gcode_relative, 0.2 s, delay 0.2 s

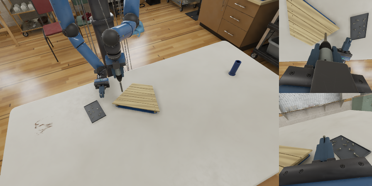R 411 -183 76, 96 -26 -8, -26 -97 0, 2. L 462 -57 249, -1 0 -100, -22 -98 0, 33. Base. Camera 1102 -160 832, -61 20 -76, 38 92 -6

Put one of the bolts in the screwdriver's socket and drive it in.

T1 G91 G1 X0.0 Y0.0 Z0.0 A0.0 B0.0 C0.0 S0.0
T2 G91 G1 X-14.1 Y-40.3 Z3.2 A0.0 B0.0 C0.0 S0.0
